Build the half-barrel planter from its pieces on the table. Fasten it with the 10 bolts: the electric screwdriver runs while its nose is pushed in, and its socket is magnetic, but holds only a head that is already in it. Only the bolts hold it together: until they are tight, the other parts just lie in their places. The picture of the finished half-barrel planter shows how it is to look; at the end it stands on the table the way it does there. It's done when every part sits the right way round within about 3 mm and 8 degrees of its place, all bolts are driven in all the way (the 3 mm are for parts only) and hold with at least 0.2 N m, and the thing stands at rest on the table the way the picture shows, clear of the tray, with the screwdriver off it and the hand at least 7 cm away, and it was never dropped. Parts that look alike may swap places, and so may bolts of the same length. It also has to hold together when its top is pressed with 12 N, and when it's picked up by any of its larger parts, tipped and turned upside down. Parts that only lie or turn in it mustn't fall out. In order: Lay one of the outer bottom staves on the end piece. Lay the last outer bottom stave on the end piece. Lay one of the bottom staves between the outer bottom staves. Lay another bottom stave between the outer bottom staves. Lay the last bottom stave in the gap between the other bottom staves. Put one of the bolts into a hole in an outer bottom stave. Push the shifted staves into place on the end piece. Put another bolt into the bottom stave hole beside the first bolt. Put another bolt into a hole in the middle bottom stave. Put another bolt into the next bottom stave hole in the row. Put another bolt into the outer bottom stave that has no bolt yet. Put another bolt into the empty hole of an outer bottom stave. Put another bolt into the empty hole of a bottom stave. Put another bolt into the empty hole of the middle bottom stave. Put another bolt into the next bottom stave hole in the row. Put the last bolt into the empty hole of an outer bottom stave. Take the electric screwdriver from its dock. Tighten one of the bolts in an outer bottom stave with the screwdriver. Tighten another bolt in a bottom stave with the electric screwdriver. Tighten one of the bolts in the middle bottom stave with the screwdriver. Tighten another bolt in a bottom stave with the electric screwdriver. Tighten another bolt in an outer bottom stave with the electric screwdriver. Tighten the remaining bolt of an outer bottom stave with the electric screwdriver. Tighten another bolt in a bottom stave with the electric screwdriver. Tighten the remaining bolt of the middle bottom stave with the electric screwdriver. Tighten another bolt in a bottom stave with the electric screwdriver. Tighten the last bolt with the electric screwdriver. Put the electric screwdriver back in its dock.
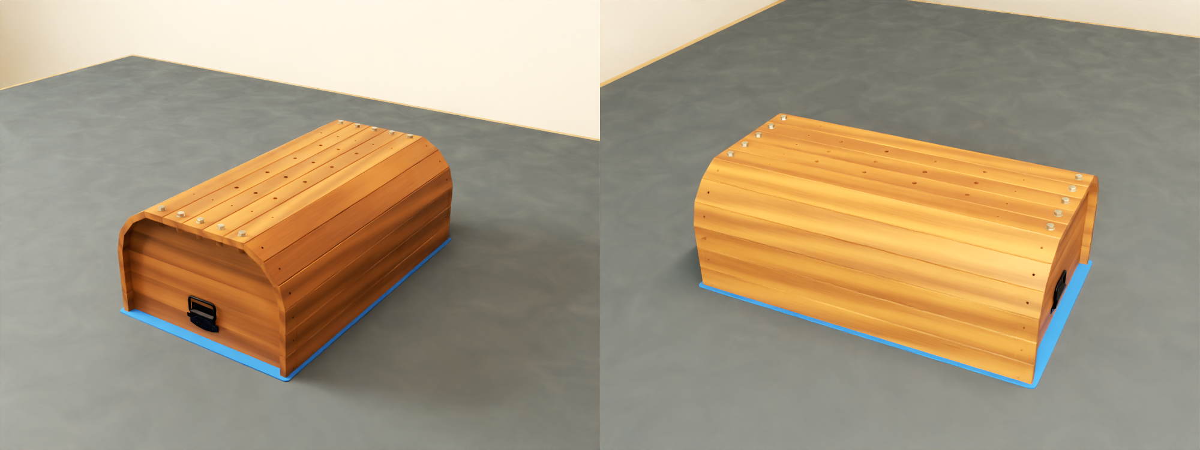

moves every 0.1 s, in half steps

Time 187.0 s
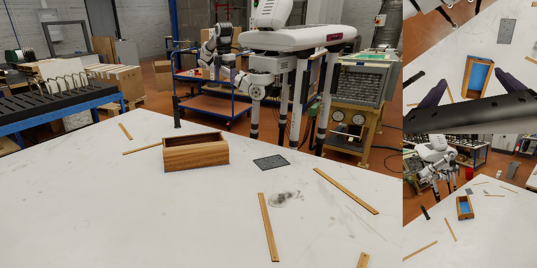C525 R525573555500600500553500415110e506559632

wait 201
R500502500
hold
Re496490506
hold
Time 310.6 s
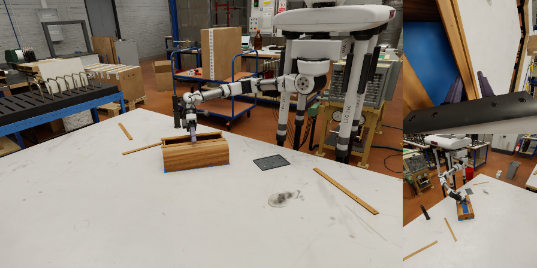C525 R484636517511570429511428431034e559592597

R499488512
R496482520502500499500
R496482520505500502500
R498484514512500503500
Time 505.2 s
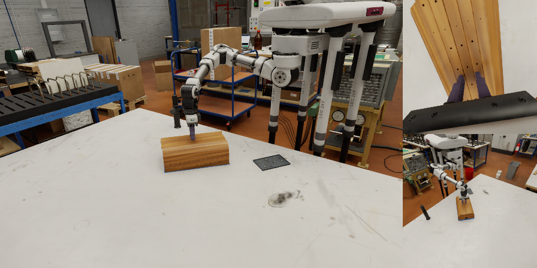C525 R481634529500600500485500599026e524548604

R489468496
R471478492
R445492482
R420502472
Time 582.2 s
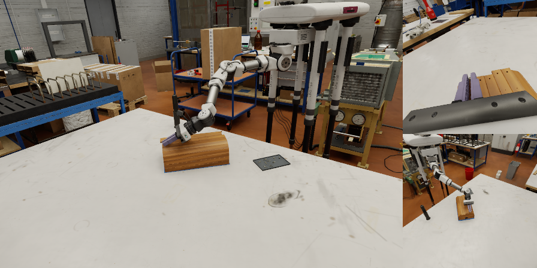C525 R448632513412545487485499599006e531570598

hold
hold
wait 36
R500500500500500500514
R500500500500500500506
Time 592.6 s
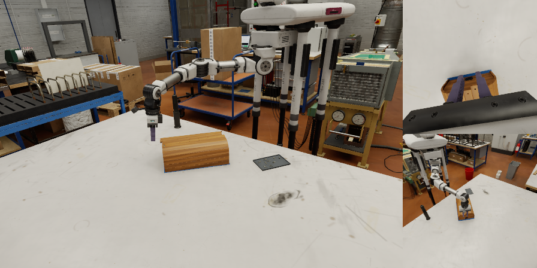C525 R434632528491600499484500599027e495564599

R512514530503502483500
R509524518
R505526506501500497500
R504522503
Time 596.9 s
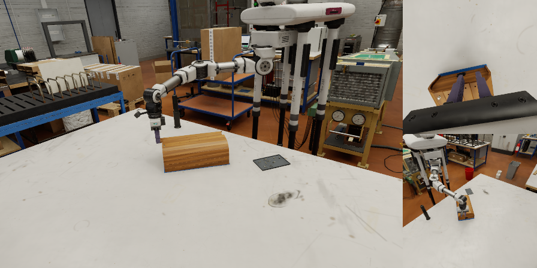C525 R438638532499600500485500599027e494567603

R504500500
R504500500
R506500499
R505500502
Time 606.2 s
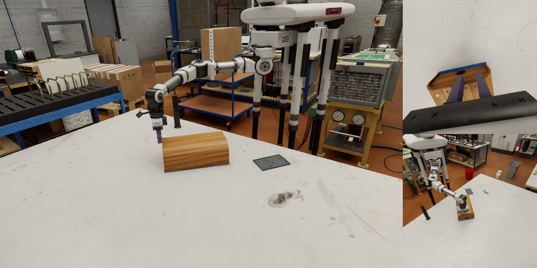C525 R440638532499600500485500599027e494566604

R477494498
R481480498
R488464497500500500500
R493456499
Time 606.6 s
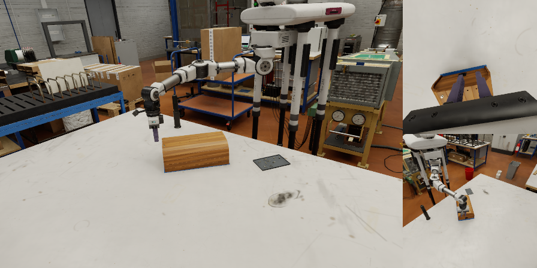C525 R436634532499600500485500599027e494565601

R497460499
R500470500
R500482500
R500492500
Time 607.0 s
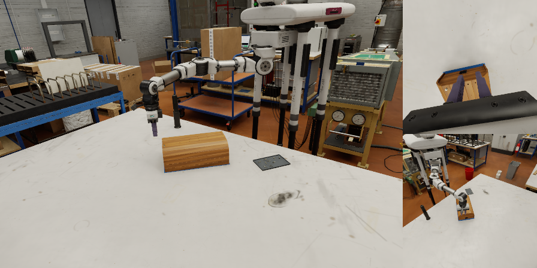C525 R436628532499600500485500599027e494562601

R500496500
R500498500
hold
hold
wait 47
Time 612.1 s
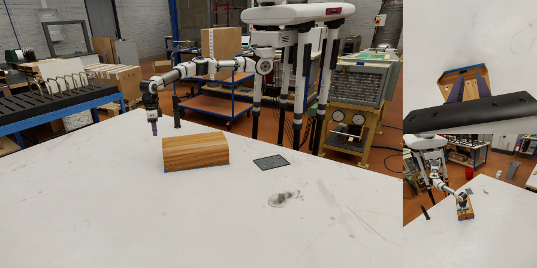C525 R436627532499600500485500599027e494562601

B493500500
B480501500
B463502500
B450502500
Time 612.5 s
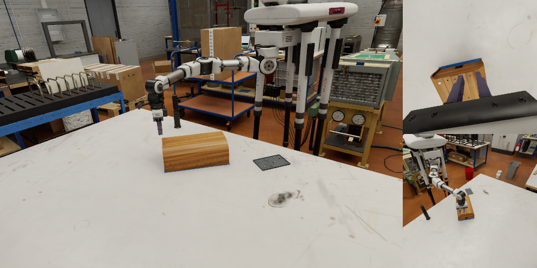C525 R444628536500600500485500599027e501562604

B444502500
B444502500
B451502500
B462502500
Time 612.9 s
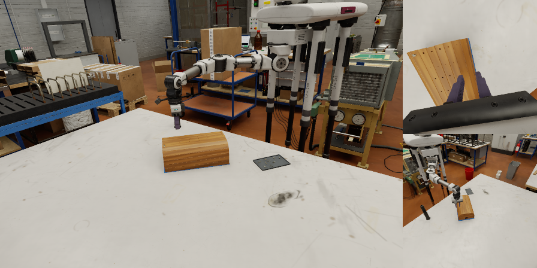C525 R464627548499600500485500599027e520562615

B479501500
hold
hold
hold
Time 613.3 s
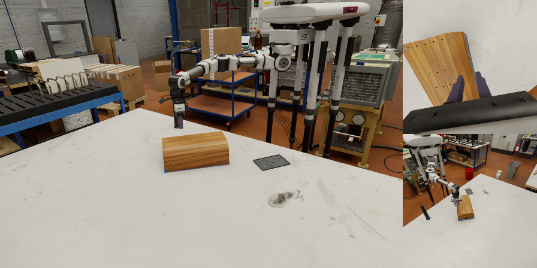C525 R466628549499600500485500599027e525562618

hold
hold
hold
hold
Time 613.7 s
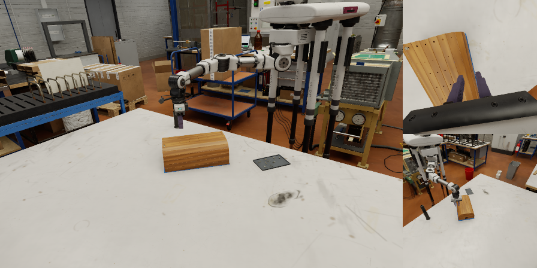C525 R466627549499600500485500599027e525562618

hold
hold
hold
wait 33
R502498499500500500486
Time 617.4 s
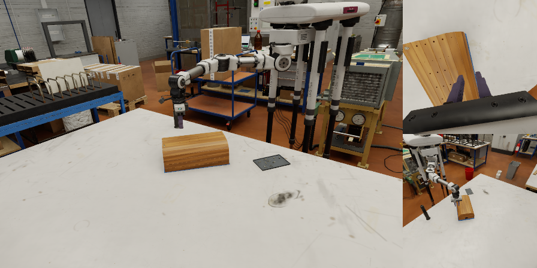C525 R466627549499600500485500599027e525562618

R511488495500502500500
R525476488499504498500
R547468477499510498500
R567466469498514496500
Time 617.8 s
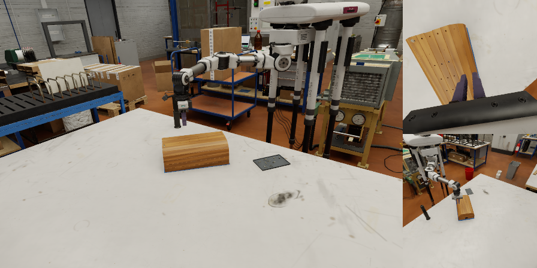C525 R473622546500600500490500599013e525559620

R585474461498516496500
R597486457497518495500
R602498455497520495500
R602504455497520495500
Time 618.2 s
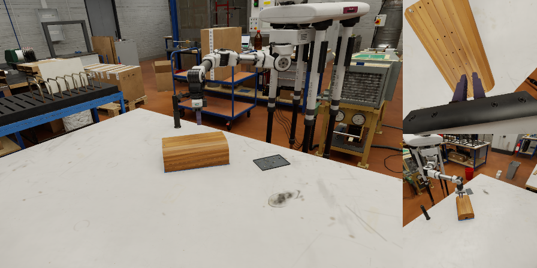C525 R493620537502600497503502600013e525555622

R602512455499520494500
R603518452499518494500
R603522452497518495500
R602524453497518495500
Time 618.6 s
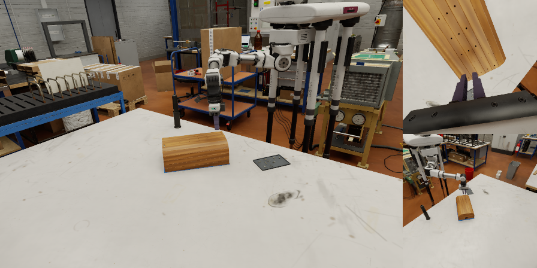C525 R514624527505600496517503599013e525555619

R598526455498520492500
R598530455498520492500
R598534455499518494500
R596536455499518494500
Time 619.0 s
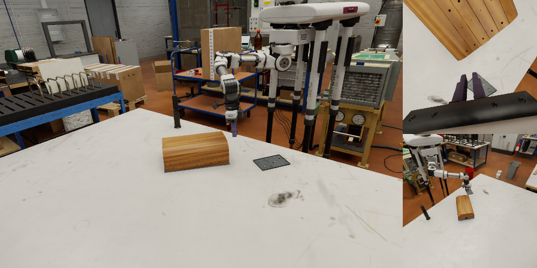C525 R535630518509599494530503595013e527557612

R594540456499518494500
R594544456497518495500
R595546458498518496500
R593550459500518496500
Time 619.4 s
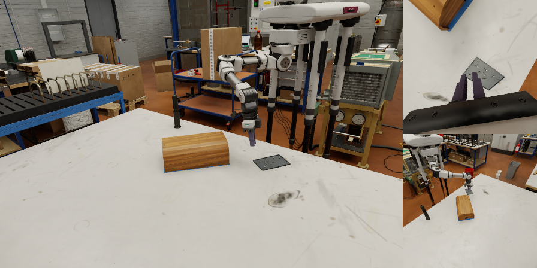C525 R554639510512599492543502590013e529561602

R589554459499516494500
R583558460499516494500
R572562465500514496500
R558560472500510496500
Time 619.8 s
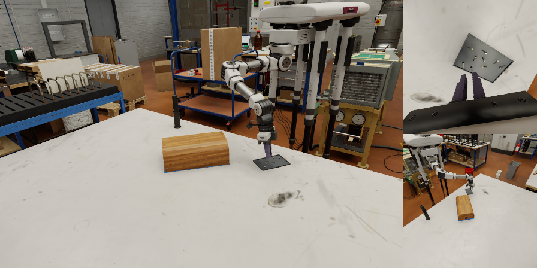C525 R571652502514599491552500586013e534568590

R540552483499508498500e516538474
R527540487499506498500
R516526492
R509516496
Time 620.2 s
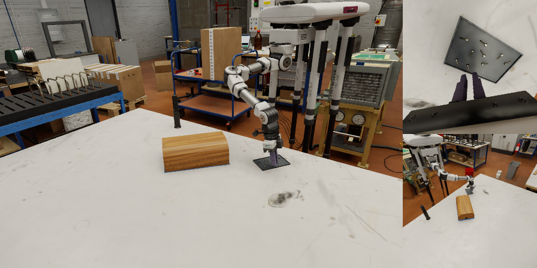C525 R576659499515598490555500584013e537574586

R504508498
R502504499
hold
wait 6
R500502500
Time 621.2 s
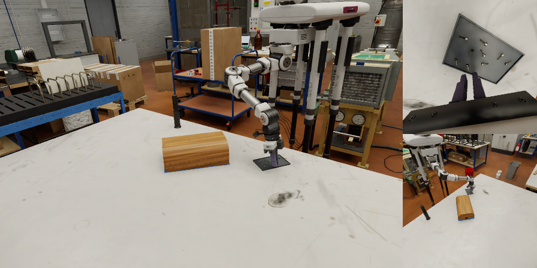C525 R576660499515598490555500584013e538575586

hold
hold
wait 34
R498500501500500500497
R488502508501500502507
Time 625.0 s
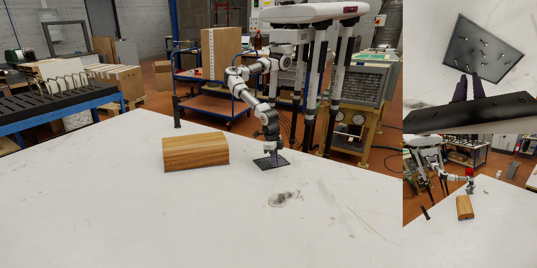C525 R576660499515598490555500584013e538575586

R478504515502500504500
R471508518502498504500
R473508518502498504500
R481510511
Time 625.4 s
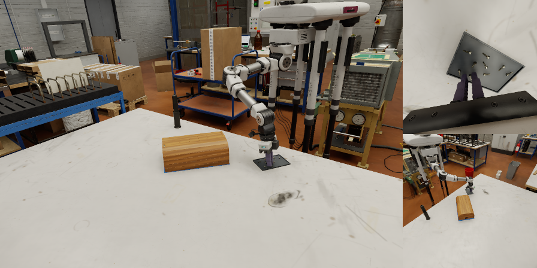C525 R571661503513599491554501584010e536575588

R494510505
R499510503
R500508500
hold
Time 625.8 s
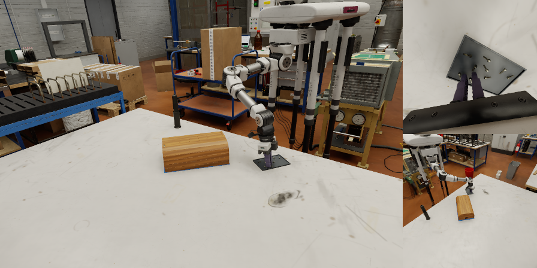C525 R570663503513599491554500584010e536575589

R500504500500500500490
hold
hold
hold
hold
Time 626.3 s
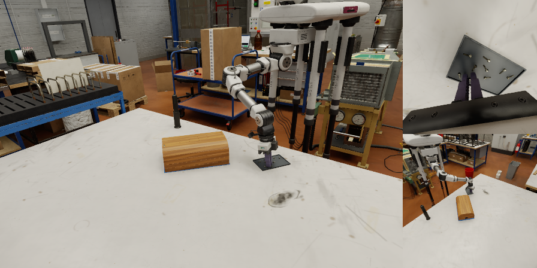C525 R570663503513599491554501584006e536575589

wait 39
R500496500
R497480499
R489458501500498504500
R471440505501494511500
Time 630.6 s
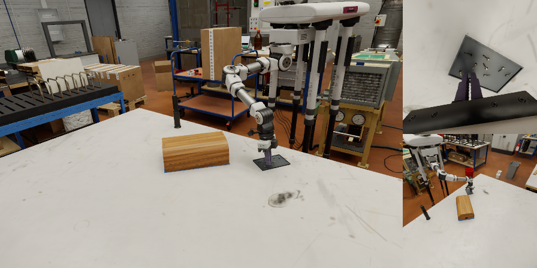C525 R569659503512599491553501584006e535573589

R449430509500492518500
R423428511499488525500
R407430514500484531500
R399434516500482536500
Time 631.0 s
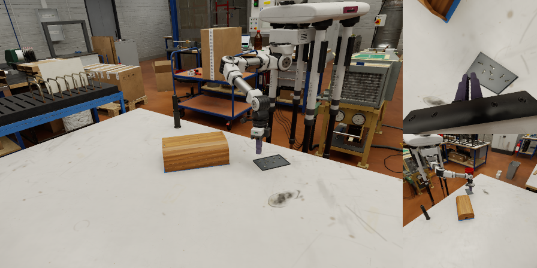C525 R555644506496600491545510589006e533560593

R392442517500482538500
R386448518501482539500
R384454518503482538500
R384456518504482540500
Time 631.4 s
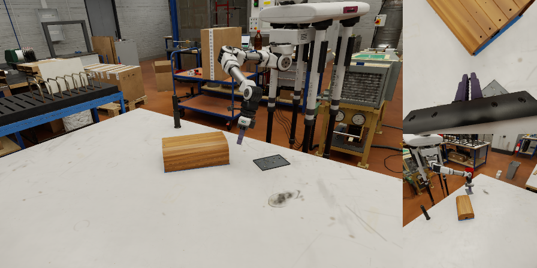C525 R532633509471595490529519594006e532549599

R383460519505482542500
R383464519508482543500
R381468520509482542500
R379474521509484542500e497492517
